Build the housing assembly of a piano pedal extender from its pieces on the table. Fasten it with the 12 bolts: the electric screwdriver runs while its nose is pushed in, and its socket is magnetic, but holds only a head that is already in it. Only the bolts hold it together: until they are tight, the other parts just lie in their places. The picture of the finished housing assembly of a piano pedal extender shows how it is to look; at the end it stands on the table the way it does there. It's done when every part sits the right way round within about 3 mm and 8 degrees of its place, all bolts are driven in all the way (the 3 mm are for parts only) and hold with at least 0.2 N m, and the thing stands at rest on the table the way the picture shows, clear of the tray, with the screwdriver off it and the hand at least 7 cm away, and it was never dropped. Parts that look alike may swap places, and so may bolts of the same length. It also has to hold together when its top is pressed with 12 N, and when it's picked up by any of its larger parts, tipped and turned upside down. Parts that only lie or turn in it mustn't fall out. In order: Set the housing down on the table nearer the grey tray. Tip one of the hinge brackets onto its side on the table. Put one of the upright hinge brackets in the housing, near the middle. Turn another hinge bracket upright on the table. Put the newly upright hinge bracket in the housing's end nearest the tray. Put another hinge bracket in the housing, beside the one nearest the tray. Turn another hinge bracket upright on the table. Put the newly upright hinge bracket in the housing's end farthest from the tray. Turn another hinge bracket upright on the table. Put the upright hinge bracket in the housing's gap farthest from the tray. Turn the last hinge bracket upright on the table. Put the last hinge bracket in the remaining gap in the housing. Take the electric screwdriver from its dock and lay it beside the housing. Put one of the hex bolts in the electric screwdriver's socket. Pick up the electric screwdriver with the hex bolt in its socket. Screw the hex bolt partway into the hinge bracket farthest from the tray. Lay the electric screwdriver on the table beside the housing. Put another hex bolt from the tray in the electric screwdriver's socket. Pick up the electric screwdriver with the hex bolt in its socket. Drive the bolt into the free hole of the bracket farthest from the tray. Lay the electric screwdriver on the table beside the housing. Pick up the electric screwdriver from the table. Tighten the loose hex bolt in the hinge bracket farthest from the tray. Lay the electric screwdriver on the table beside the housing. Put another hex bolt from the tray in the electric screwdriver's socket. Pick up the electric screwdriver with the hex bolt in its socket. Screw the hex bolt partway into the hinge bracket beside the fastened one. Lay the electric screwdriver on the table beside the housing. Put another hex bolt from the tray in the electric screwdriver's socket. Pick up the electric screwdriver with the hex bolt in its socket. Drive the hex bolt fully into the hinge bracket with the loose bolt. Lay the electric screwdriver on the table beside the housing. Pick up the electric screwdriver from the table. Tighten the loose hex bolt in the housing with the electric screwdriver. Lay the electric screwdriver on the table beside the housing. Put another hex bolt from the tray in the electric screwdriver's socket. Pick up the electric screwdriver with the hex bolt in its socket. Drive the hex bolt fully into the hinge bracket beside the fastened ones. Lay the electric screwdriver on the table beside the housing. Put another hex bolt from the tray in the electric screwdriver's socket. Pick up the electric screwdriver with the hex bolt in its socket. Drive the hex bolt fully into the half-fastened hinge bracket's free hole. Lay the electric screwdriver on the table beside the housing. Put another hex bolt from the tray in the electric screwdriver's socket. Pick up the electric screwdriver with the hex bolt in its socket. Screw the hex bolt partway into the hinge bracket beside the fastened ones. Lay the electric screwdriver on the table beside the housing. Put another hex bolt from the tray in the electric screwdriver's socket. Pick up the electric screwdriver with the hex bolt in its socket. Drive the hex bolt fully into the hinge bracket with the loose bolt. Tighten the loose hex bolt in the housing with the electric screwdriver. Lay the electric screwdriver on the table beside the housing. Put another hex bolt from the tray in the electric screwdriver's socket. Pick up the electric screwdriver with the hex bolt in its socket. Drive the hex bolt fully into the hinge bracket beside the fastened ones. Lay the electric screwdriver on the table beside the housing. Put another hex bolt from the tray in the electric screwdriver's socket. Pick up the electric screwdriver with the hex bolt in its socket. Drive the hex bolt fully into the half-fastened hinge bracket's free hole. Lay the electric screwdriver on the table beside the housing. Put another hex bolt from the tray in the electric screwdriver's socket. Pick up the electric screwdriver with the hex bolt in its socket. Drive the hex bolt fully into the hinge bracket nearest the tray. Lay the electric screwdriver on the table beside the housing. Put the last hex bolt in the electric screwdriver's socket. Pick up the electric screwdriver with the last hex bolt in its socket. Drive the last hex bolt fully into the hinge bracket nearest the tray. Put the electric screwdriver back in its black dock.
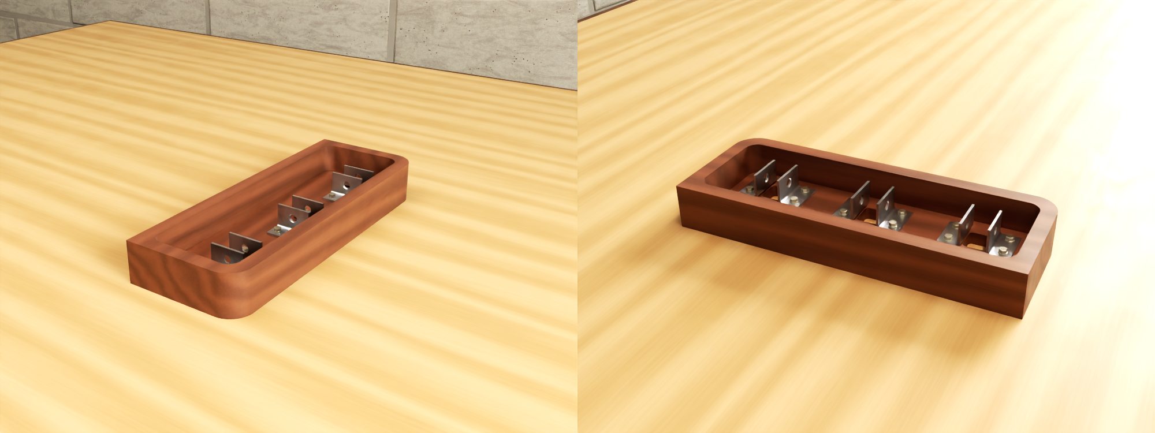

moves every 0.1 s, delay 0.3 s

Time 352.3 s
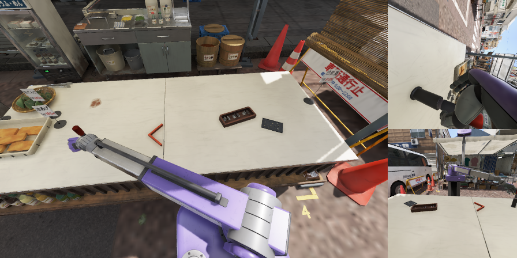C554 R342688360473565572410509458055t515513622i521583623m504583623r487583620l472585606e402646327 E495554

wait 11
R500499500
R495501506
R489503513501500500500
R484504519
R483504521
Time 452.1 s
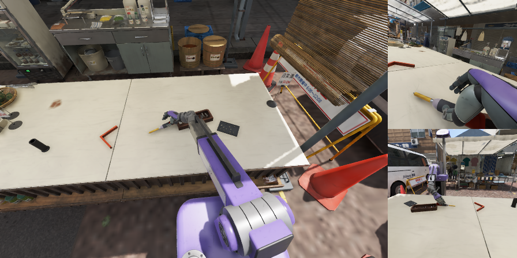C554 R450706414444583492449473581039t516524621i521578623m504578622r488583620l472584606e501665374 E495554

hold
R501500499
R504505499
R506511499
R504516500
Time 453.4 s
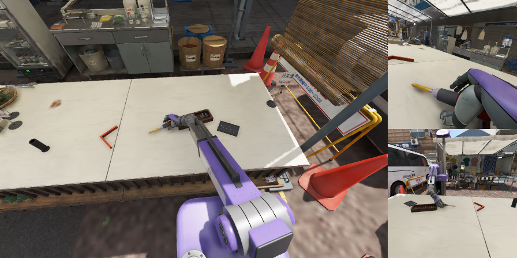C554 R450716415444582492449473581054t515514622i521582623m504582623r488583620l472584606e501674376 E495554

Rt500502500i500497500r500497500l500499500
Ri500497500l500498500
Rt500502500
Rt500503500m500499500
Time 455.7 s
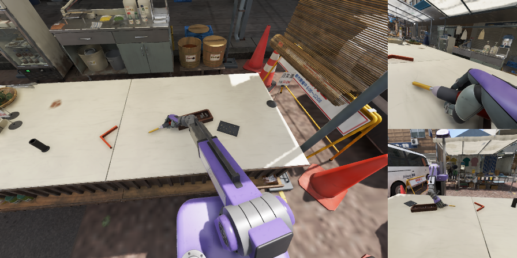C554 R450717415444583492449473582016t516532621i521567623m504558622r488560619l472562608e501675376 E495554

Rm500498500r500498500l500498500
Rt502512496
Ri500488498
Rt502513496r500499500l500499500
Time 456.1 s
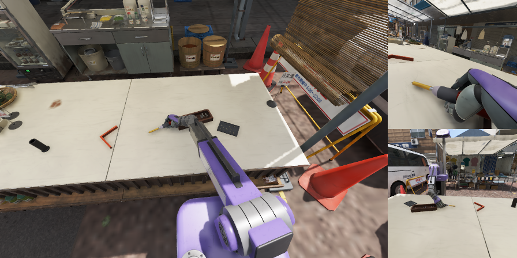C554 R450717415444583492449473582013t515534621i521567623m504557622r488558619l473560608e501675376 E495554

Rm500498499r500499500l500498500
Rt502514495
Rt503515495
hold
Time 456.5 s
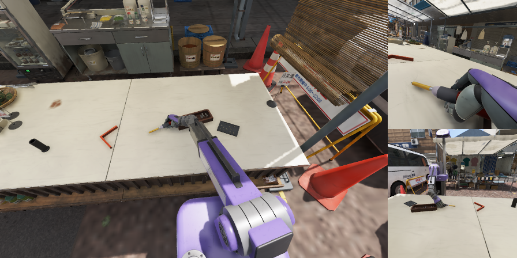C554 R450717415444583492449473582013t515533621i521566623m504555622r488556619l472558608e501675376 E495554

hold
R501493499500499499500
R501482499
R503469503502498497500
R505459509504496493500
R509456515505493488500i499491498
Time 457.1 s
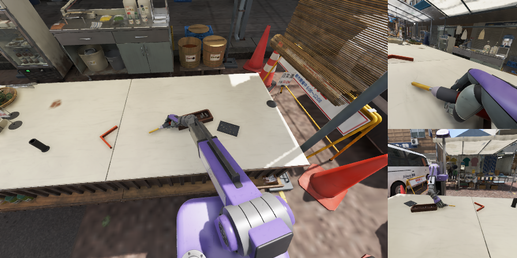C554 R450717415444583492448473581012t514532622i521565623m504554621r488555619l472556607e501674376 E495554

R512457519506491485500
R514461519508490484500t504516494
R513465517509490484500
R511469514509490484500t505516494m500500501
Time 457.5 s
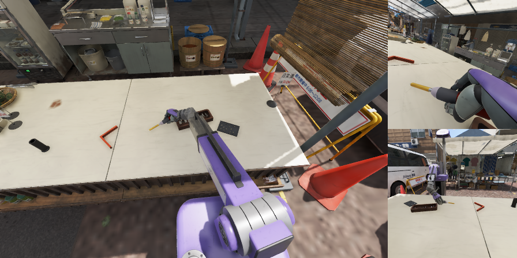C554 R451704418452588493442475578012t514532622i521565623m504554621r488555619l472556607e501661379 E495554

R510472512509490485500
R508475510510490485500
R507477508511490485500i500490498m500499499
R505479506511491485500
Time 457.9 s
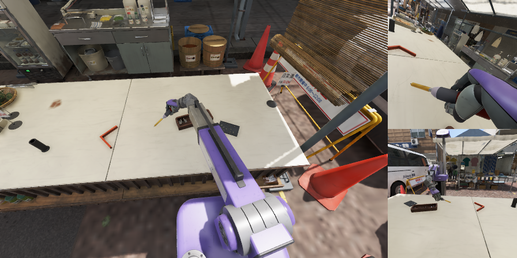C554 R457692425473596497428481567012t514532622i521565623m504554621r488555619l472556607e500645386 E495554

R504480505511491486500
R504482504512490487500i499490498
R505483502512490487500
R506485499513490487500
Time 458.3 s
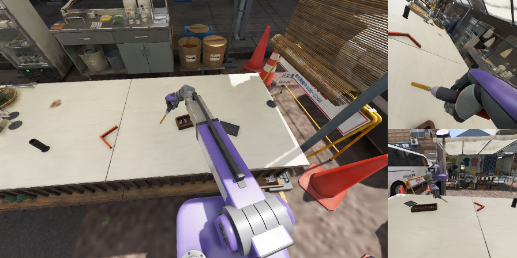C554 R460684429492599508417489555012t515533622i521565623m504553621r488555619l472556607e497634388 E495554

R506485497513490487500
R507487496514490488500
R508489496514491488500
R510492496514491489500
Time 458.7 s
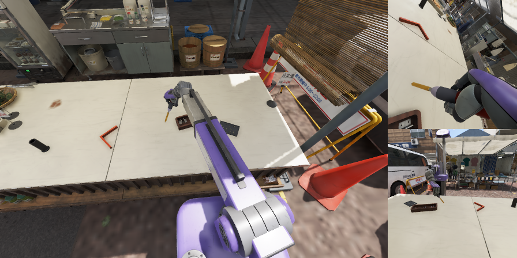C554 R462678431507597524409496542012t515533622i521565623m504553621r488555619l472556607e493628386 E495554

R513494495514491489500
R516497495514490490500
R519500495514491491500t502516494
R517505497512493493500
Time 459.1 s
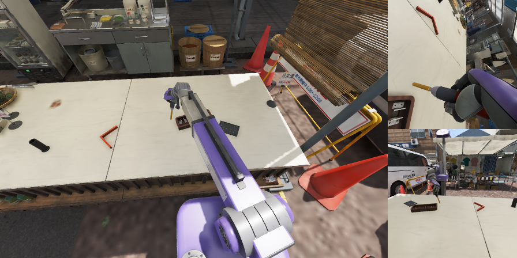C554 R465674431517589543405504531011t516533622i521565623m504553621r488555619l472556607e492626380 E495554

R514509499508495495500
R508508500
R504504499501499499500
hold
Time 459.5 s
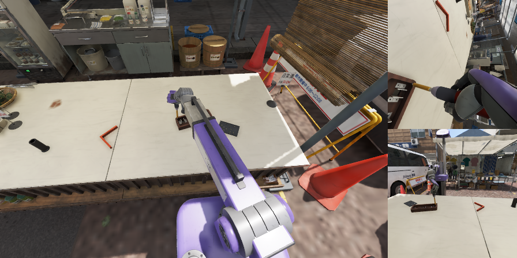C554 R471675430521577560403511521011t516533621i521565623m504553621r488555619l472556607e496629373 E495554

hold
hold
hold
hold
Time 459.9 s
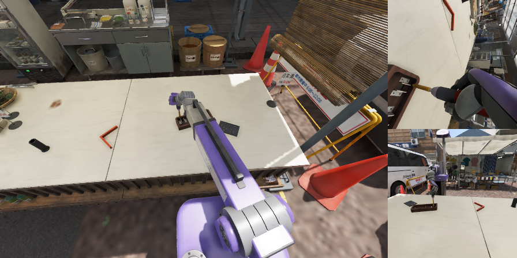C554 R473677430522574563403513519011t515533621i521565623m504553621r488555619l472556607e498631372 E495554

hold
hold
hold
hold
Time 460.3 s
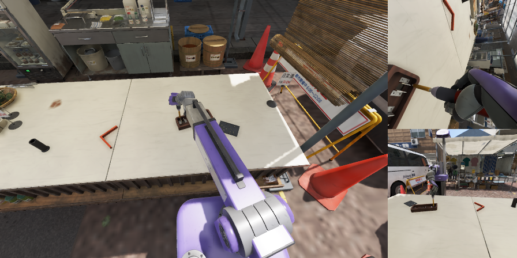C554 R473677430522574563403513519011t515533621i521565623m504553621r488555619l472556607e498631372 E495554

hold
hold
hold
hold
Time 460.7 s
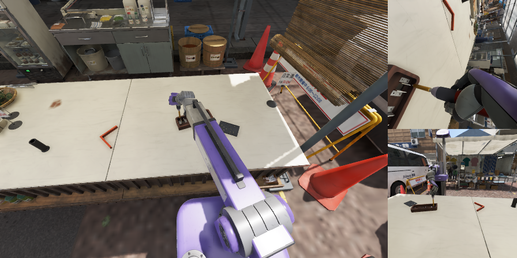C554 R473677430522574563403513519011t515533621i521565623m504553621r488555619l472556607e498631372 E495554

hold
hold
hold
hold
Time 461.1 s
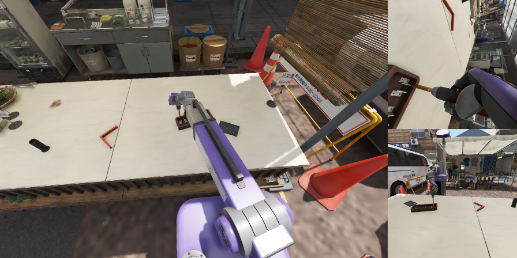C554 R473677430522574563403513519011t515533621i521565623m504553621r488555619l472556607e498631372 E495554

hold
hold
hold
hold
hold
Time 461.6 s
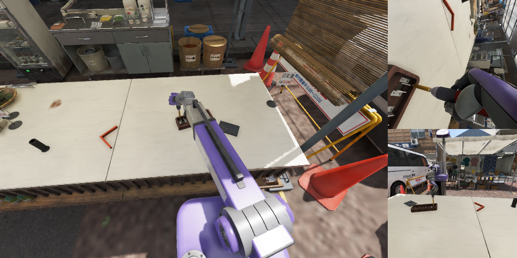C554 R473677430522574563403513519011t515533621i521565623m504553621r488555619l472556607e498631372 E495554

hold
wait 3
Rt502516494
Rt501514495i499489498
R500501499497500501500
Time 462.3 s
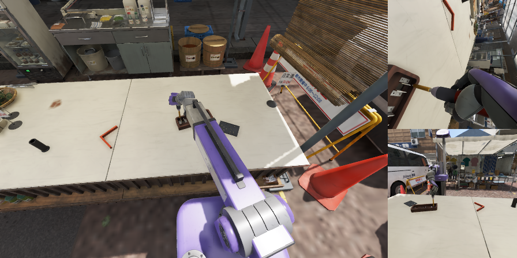C554 R473677430522574563403513519011t515533621i521565623m504553621r488555619l472556607e498631372 E495554

R499504499495500501500
R499508499495500501500
R500510499
R501510499
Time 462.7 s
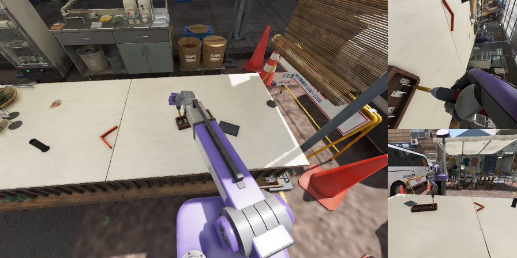C554 R472678430521576562403513518011t514533621i521565623m504553621r488555619l472556607e498631373 E495554

R501507499
R501504498
R501502498
hold
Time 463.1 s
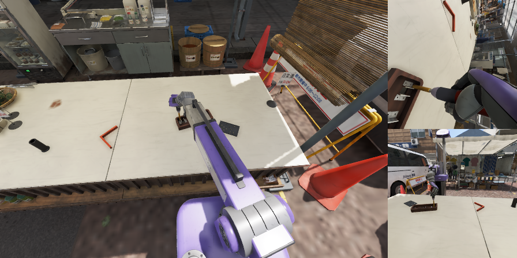C554 R472682430521578559402513518011t514533621i521565623m504553621r488555619l472556607e497634374 E495554

hold
hold
hold
hold
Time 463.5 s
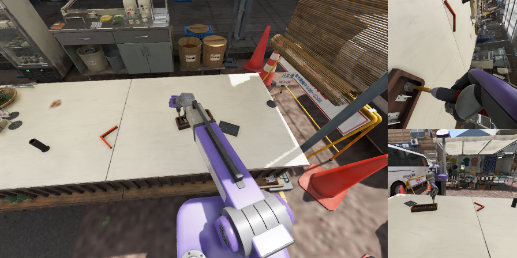C554 R472683430521578559402513518011t514533621i521565623m504553621r488555619l472556607e497635374 E495554

hold
hold
hold
hold
hold
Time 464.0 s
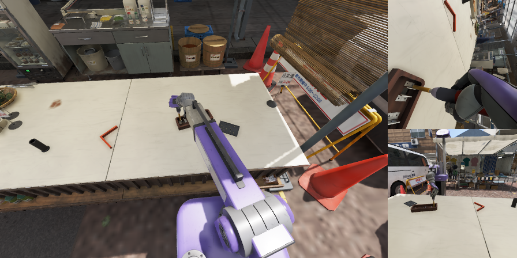C554 R472683430521578559402513518011t514533621i521565623m504553621r488555619l472556607e497635374 E495554

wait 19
R501498499500500501500
R501499499499500502500
R501499499499500503500
R501499499
hold
hold
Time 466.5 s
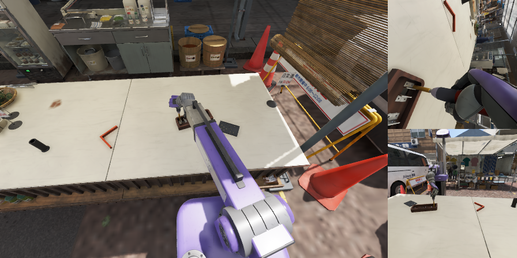C554 R472683430520578559402512518011t514533621i521565623m504553621r488555619l472556607e498635374 E495554

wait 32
R502498498
hold
R502499498
hold
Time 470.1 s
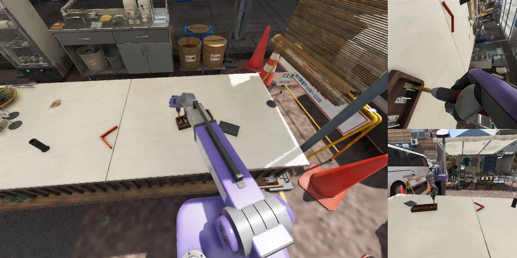C554 R472684430519579558402510518011t514533621i521565623m504553621r488555619l472556607e498636375 E495554

R501500499
hold
hold
hold
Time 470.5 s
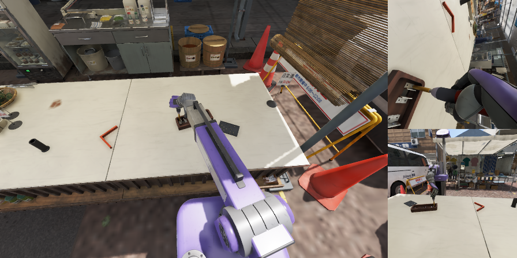C554 R472684430519579558402510518011t514533621i521565623m504553621r488555619l472556607e498636374 E495554

R501499499
hold
hold
hold
hold
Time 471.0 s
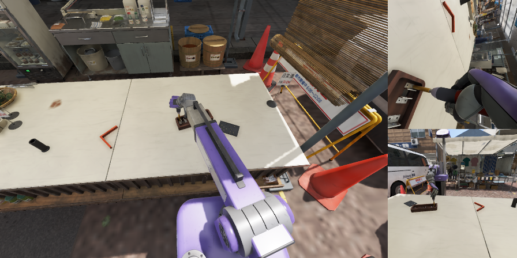C554 R472685430519579558402510518011t514533621i521565623m504553621r488555619l472556607e498636374 E495554

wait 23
R502498499
R503499499
hold
hold
hold
R501499499
hold
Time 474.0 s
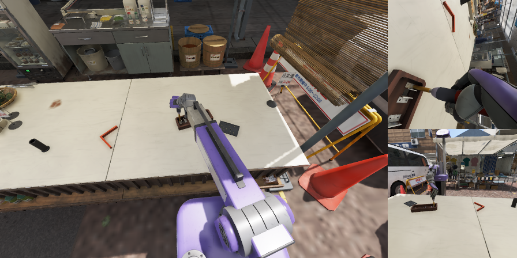C554 R473685430519579558402510518011t514533621i521565623m504553621r488555619l472556607e499637374 E495554

R501499499
R501499499
hold
R501499499
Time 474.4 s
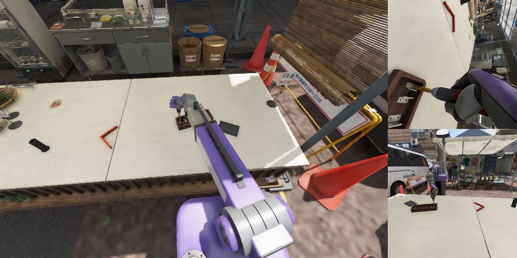C554 R473685430519579558402510518011t514533621i521565623m504553621r488555619l472556607e499637374 E495554

R501499499
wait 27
R501499499t503520492i500486496m500499499
R501500499t505529486i500480494m500496498l500499500
Rt505530485
R501501499i499479494m500496499r500498500l500498500
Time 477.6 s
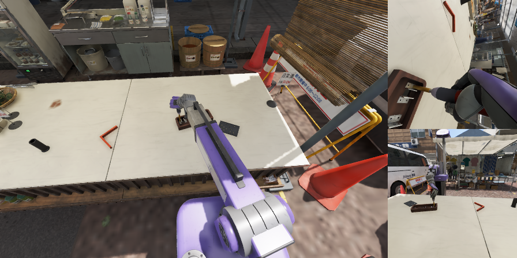C554 R473686430519579558402510518011t514533621i521565623m504553621r488555619l472556607e499637375 E495554

R501502499
R501504499
R501504499t506529486l500501500
hold
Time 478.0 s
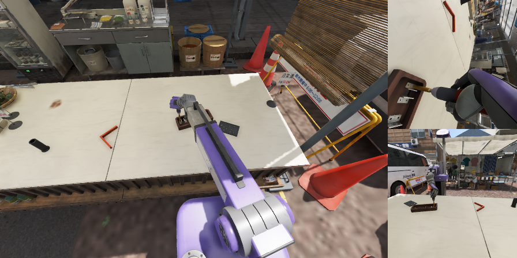C554 R473686430519579559402510518007t513536620i522565623m504551620r488555619l472555607e499637375 E495554

hold
hold
Rl500499500
hold
